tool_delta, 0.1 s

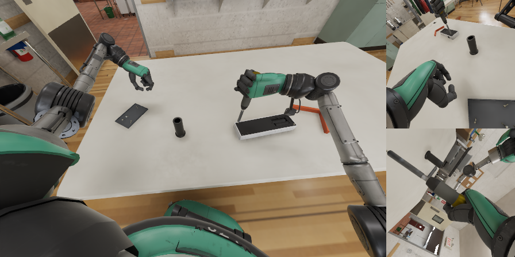R 145 277 406, -50 10 86, -86 6 -51, 0, tips 36 65 102, 20 35 71, 5 35 70, -9 31 65, -22 30 62. L -246 383 502, 5 98 -19, -99 7 11, 4, tips 18 -33 106, 18 -61 108, 6 -43 75, -10 -40 66, -22 -39 60. Base. Head 20 46. Camera 498, -4 81 58, 100 5 0

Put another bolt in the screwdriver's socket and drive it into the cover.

R499500500500501500500t497505497i502509486m499511487r499512486l500509484 L510538524496491515501t500500500i500500500m500500500r500500500l500500499
